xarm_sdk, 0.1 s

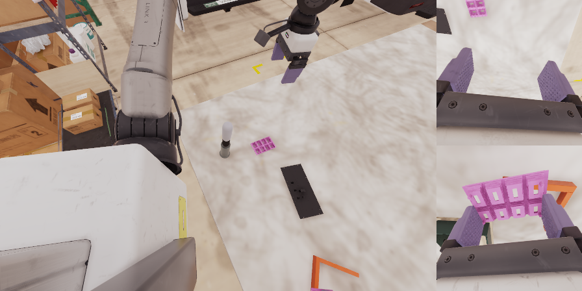R 437 -223 850, -1 1 -100, 20 98 1, 85. L 411 432 1082, 0 -1 -100, 0 100 -1, 94. Base. Camera 167 60 1377, 5 42 -91, 99 -12 0
right.set_servo_cartesian([436.9, -222.7, 849.8, 179.5, -0.5, 168.5])
right.set_gripper_position(765)
left.set_servo_cartesian([411.1, 432.4, 1081.6, -179.6, -0.2, -179.9])
left.set_gripper_position(850)
base.move(0.0, 0.0, 0.0)

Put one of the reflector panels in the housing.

right.set_servo_cartesian([460.6, -266.9, 847.8, 180.0, -0.5, 164.5])
right.set_gripper_position(722)
left.set_servo_cartesian([411.2, 432.4, 1081.7, -179.7, -0.2, -179.9])
